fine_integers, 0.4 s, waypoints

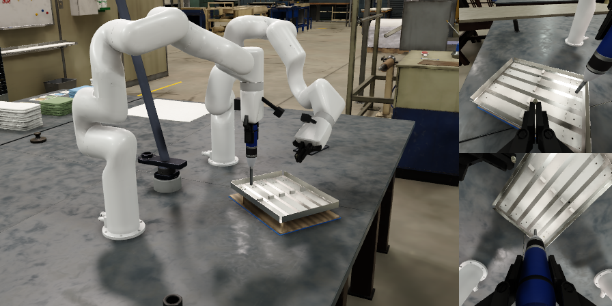R 304 59 981, 0 -1 -100, 9 -100 1, 38. L 454 130 908, -20 -84 -50, -97 23 -1, 2. Camera 911 -1338 1432, -42 85 -32, 90 44 -1
30436,5891,98084,31282,1407,7,3761,45406,12964,90791,13638,-17303,7926,163

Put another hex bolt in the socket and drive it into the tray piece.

30377,5742,97456,31328,1398,37,116,45631,12623,90816,13245,-17273,7815,0
